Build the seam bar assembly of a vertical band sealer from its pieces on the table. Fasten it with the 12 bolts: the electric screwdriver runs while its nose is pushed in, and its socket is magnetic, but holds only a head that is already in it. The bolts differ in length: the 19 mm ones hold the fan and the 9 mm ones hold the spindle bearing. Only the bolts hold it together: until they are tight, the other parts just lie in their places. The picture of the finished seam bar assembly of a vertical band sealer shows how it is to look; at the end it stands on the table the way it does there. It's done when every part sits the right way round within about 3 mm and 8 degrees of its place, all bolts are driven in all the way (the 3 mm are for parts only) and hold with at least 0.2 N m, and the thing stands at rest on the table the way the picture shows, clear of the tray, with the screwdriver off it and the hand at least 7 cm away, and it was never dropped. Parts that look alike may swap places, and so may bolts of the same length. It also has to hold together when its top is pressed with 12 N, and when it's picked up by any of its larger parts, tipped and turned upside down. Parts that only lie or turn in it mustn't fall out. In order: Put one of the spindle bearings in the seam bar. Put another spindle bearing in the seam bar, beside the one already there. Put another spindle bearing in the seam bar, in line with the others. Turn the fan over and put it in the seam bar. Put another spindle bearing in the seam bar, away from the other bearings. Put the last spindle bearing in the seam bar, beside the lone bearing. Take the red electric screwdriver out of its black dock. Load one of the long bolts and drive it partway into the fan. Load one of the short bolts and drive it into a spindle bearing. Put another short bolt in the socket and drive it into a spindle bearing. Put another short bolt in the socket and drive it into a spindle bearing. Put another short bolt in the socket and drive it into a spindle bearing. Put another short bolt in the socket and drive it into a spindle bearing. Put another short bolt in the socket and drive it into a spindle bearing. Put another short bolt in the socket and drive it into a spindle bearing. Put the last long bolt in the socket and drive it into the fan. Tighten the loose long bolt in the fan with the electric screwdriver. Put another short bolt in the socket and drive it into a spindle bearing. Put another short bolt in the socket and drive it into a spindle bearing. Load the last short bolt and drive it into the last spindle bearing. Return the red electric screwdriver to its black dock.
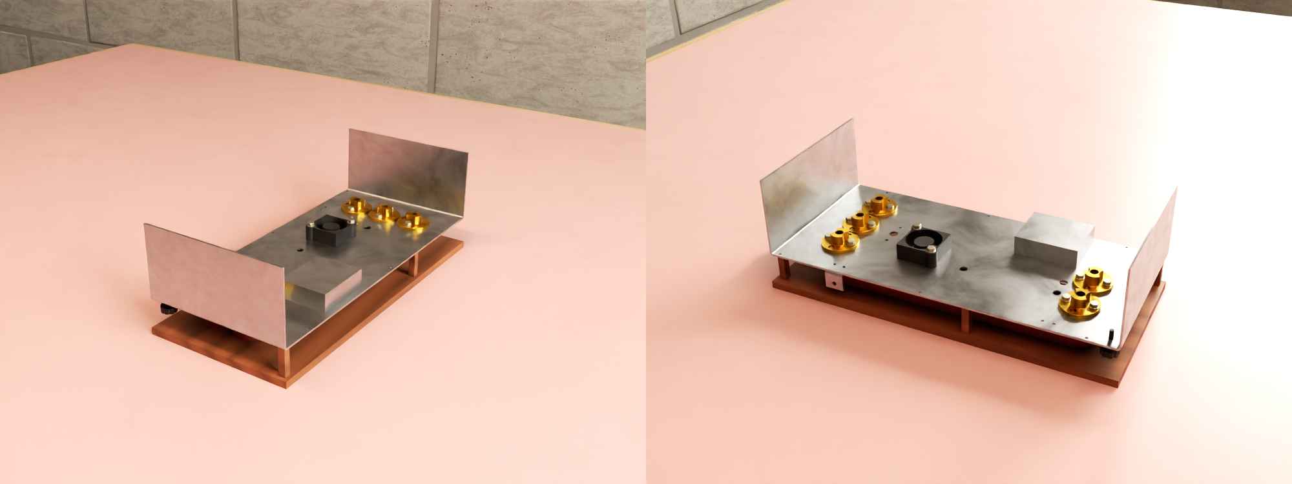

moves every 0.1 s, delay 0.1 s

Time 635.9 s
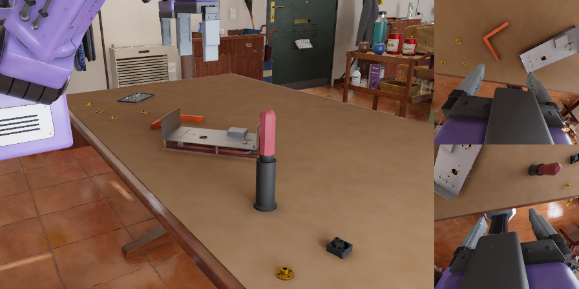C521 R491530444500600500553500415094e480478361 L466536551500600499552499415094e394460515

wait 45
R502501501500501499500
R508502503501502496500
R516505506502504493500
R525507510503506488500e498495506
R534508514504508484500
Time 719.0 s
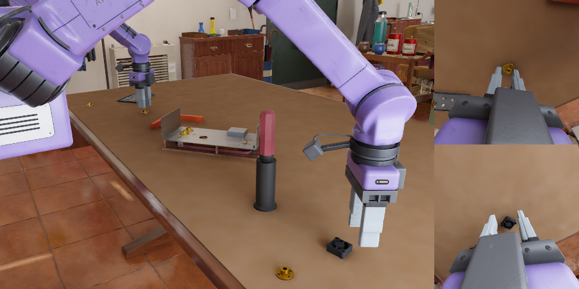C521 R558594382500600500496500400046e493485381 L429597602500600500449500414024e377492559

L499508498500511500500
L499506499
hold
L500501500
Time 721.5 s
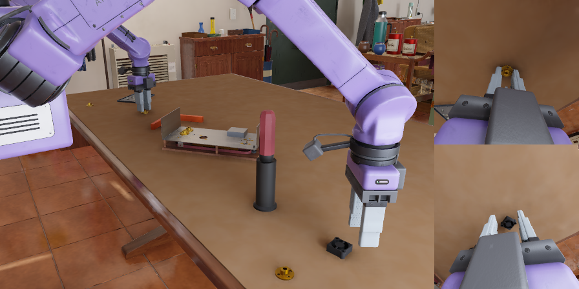C521 R558594382500600500496500400046e493485381 L429600602500600500438500422024e377494560

L501505500
L501504500
hold
L500502500
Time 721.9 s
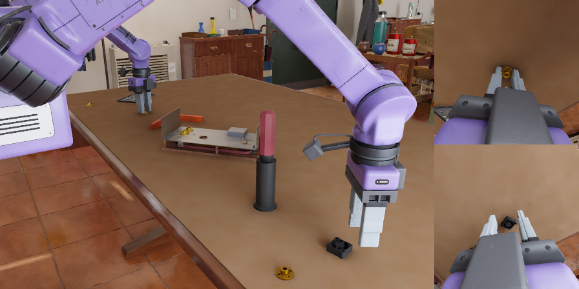C521 R558594382500600500496500400046e493485381 L430601602499600500438500422024e377494560

L500502500
L500500500
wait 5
L500500500500500500476
hold
hold
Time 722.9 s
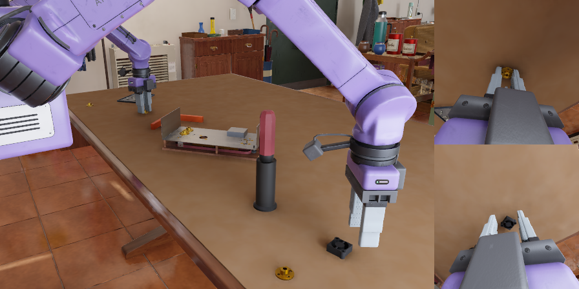C521 R558594382500600500496500400046e493485381 L429601602499600500438500422010e377494560

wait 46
L500498500
L500496500
L500493500
L501490499500499500500
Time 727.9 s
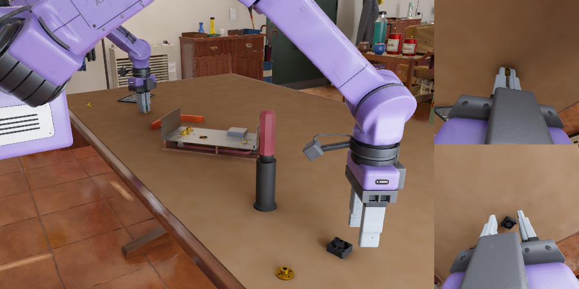C521 R558594382500600500496500400046e493485381 L430600602500600500438500422010e377494560

L506487499500497500500
L513486498500494500500
L524486497500489500500
L536488494500485500500
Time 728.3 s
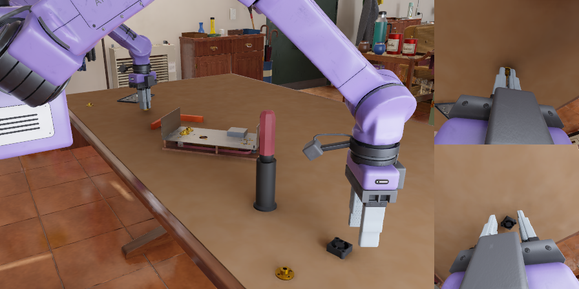C521 R558594382500600500496500400046e493485381 L432596601500600500441500419010e379492559

L548490491500479500500
L556492486500475500500
L560493481500473500500
L559494474500472500500
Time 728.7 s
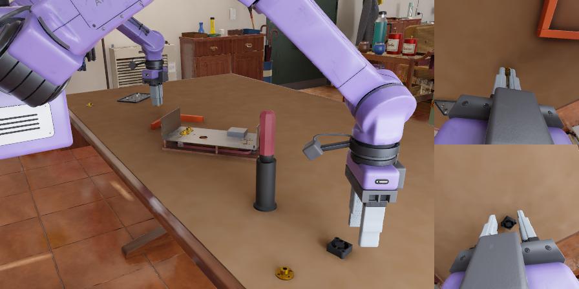C521 R558594382500600500496500400046e493485381 L447593598499600500462499408010e393492555

L555495467500472499500
L550495460500472499500
L546494454500471499500
L541493449500471500500
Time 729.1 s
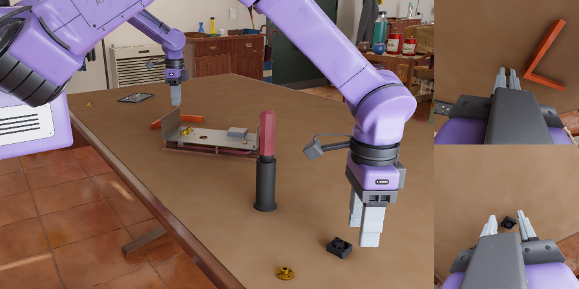C521 R558594382500600500496500400046e493485381 L465592587499600500493500400010e407492547

L536493446500471500500
L531494444500472500500
L525495442500472500500
L520496439499472500500
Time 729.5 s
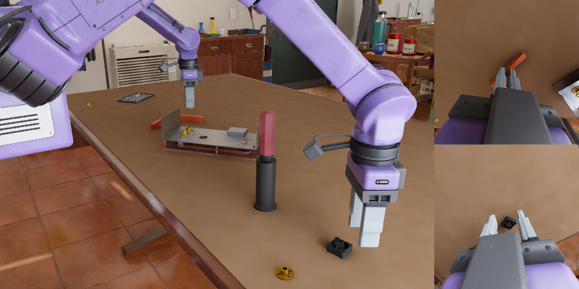C521 R558594382500600500496500400046e493485381 L477590570499600500525500403010e416488535

L516496438499471500500
L511496436499471500500
L506494437500471500500e507481460
L500493437500471500500
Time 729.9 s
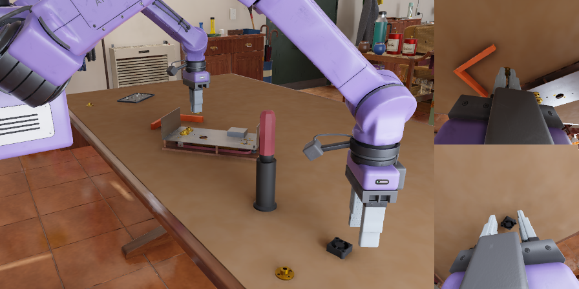C521 R558594382500600500496500400046e493485381 L482588549499600499555500417010e421482522

L492492437500471500500
L485493438499472500500
L480494439500472500500e490477461
L479496442499473500500e488480471
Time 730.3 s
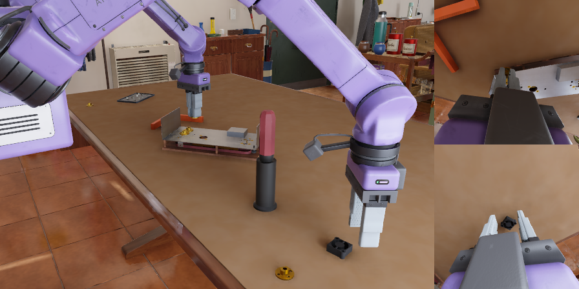C521 R558594382500600500496500400046e493485381 L480586528500600499579500439010e419475508

L480498448500476500500e488484482
L483502457499480500500e491489490
L488506469499486500500e496495495
L493509479499491500500e500500499
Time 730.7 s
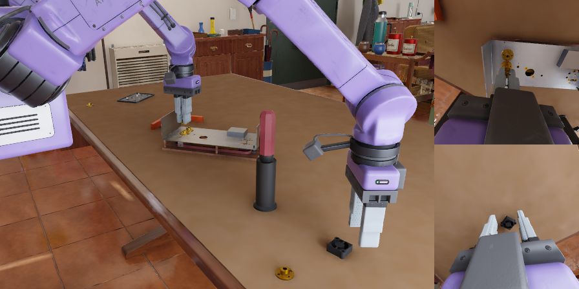C521 R558594382500600500496500400046e493485381 L473586512500600499592500462010e416470503

L497511489500495500500
L499511495e505506506
L500510498
L500507500
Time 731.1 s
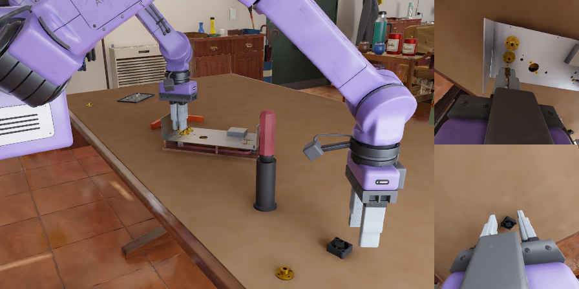C521 R558594382500600500496500400046e493485381 L472589508500600499595500468010e417472504

hold
hold
hold
hold
hold
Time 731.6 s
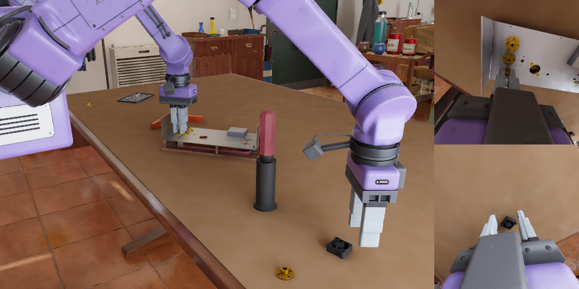C521 R558594382500600500496500400046e493485381 L472590508500600499595500468010e418472504

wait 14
L499502500
L499504500
L499506499
L499507499
L500507499
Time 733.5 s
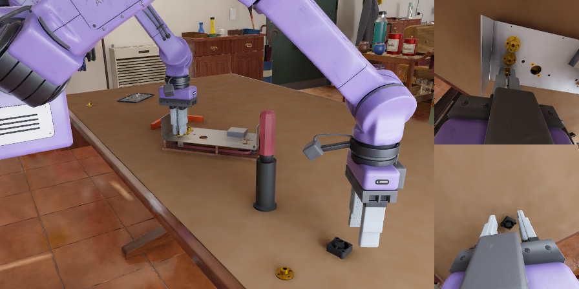C521 R558594382500600500496500400046e493485381 L472592508500600499595500468010e419473504

L500506500
L500504501
L500504501
hold
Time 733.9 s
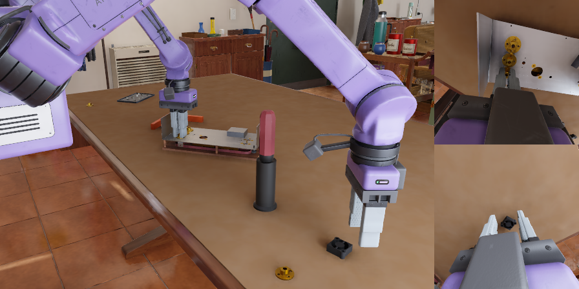C521 R558594382500600500496500400046e493485381 L472594508500600499595500467010e419474504

L500500500
hold
hold
hold
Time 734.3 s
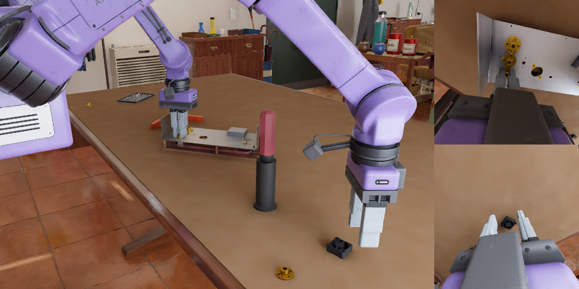C521 R558594382500600500496500400046e493485381 L472594508500600499595500468010e419474504

hold
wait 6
L500500501500500500514
L500500501500500500509
hold
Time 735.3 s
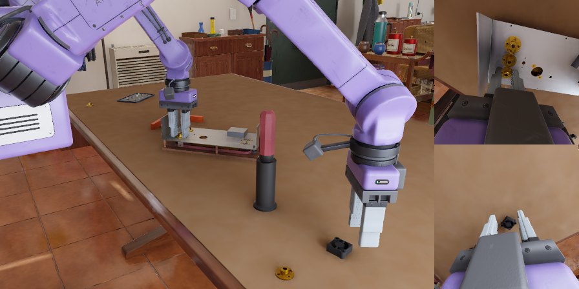C521 R558594382500600500496500400046e493485381 L472593508500600499595500468019e419474504

L500499500
L500497500
hold
hold
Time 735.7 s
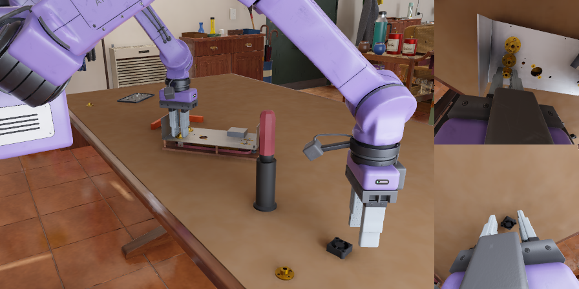C521 R558594382500600500496500400046e493485381 L472593508500600499595500468019e419473504

hold
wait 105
R499500500500499500500
R498500500500496500500 L500498500
R497501500500491500500 L500496500
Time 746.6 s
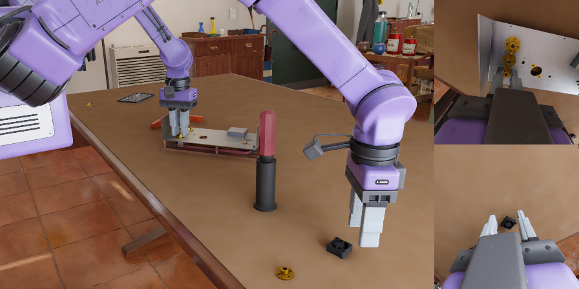C521 R558594382500600500497500400046e493485381 L472593508500600499595500468019e419473504

R495502501500484500500 L499492500
R493503501500477500500 L499488500
R490503501500470500500 L500481501500501500500
R488503501500465500500 L502474504500502500500
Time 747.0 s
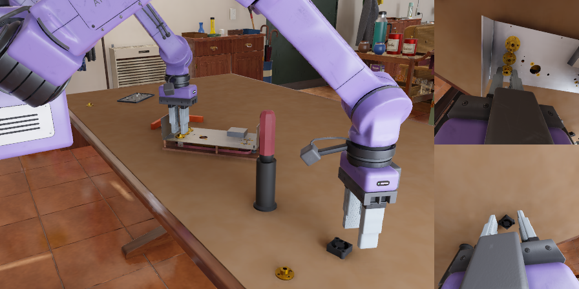C521 R556595383500600500520500402046e492485378 L472589508500600499595500467019e417471504

R486504502500462500500 L504464510500504500500
R487504502500462500503 L506459516500506500500
R488506502500465500500 L506457524500508500500
R490507502500471500495 L505461532500510500500
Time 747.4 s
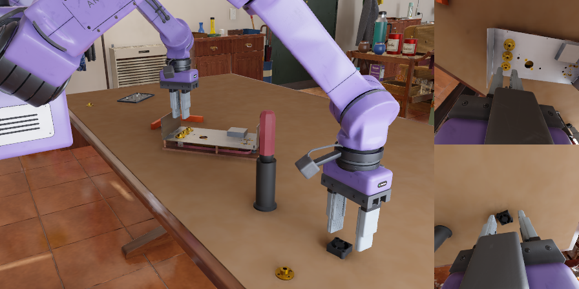C521 R552596383500600500558500419049e491484373 L474577512500600499592500462019e411467506

R493508501500478500500 L503469542500510500500
R496508501500486500500 L499478551500511501500
R498507501500492500500 L493488560500511501500
L487495563500511501500
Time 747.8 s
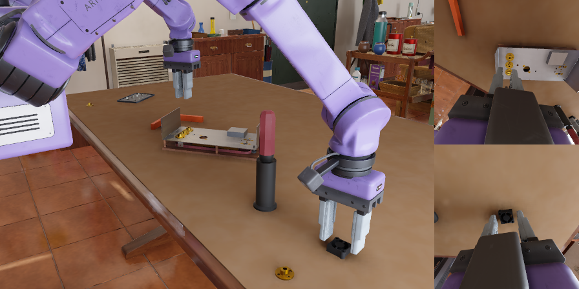C521 R550599384500600500574500432044e491485371 L474568527500600499587500451019e406466515

R499503500 L480497562500510500500e481504538
L473496558500510500500
L465494553500510500500
L459491549500511500500
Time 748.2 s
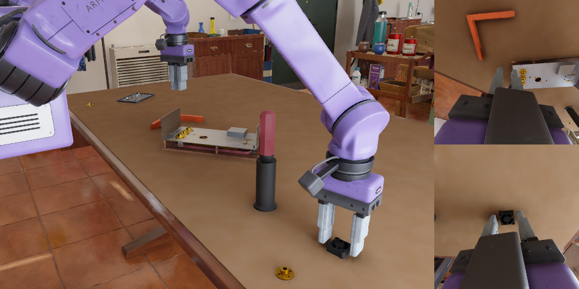C521 R550600384500600500574500433044e491486371 L466567547500600499581499441019e399467527

R500500500 L454488544500511500500
L452486539501510500500
L453485531501509501500
L458485523501508501500e459495508
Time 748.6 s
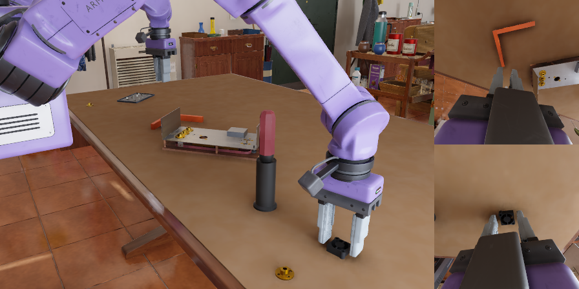C521 R550600384500600500574500433044e491486371 L451563560500600499573499432019e385464533

L467487515500506501500
L477491509500504501500
L487495504
hold
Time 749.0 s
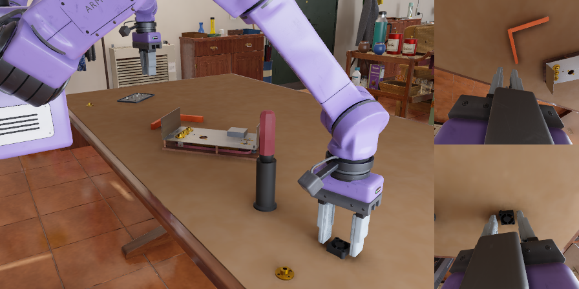C521 R550600384500600500574500433044e491486371 L442559564500600499569499428019e376464535

hold
L500500500500500500500
hold
hold
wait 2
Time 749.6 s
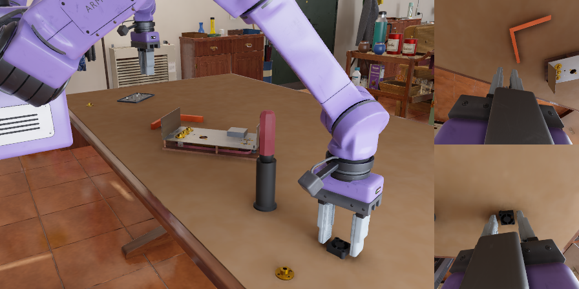C521 R550600384500600500574500433044e491486371 L442559564500600499569500428019e375464534

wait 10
R499501500
R499502500500500500492
hold
hold
hold
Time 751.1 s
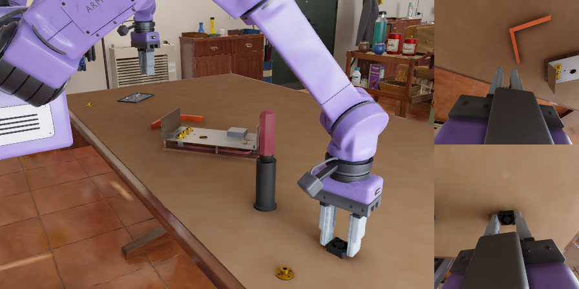C521 R550600384500600500574500433036e491486371 L442559564500600499569500428019e376464534

R500500500500500500464
hold
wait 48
L500499500500500500525
R500498500 L503498499498498501500
